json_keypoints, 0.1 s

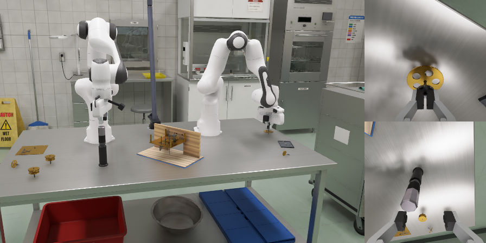R 500 -339 249, 0 0 -100, 95 -32 0, 52. L 163 750 55, 0 0 -100, 91 41 0, 3. Camera 2079 -364 663, -93 25 -26, 25 97 2
{"right": {"points": [499.7, -339.5, 368.7, 465.8, -328.0, 248.7, 533.8, -350.8, 248.7]}, "left": {"points": [163.0, 749.8, 175.3, 174.0, 754.5, 55.3, 152.7, 744.8, 55.3]}}

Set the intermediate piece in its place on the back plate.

{"right": {"points": [499.7, -339.6, 368.8, 465.8, -328.1, 248.8, 533.8, -350.9, 248.8]}, "left": {"points": [162.2, 749.6, 178.8, 173.3, 754.0, 58.8, 151.7, 744.3, 58.8]}}
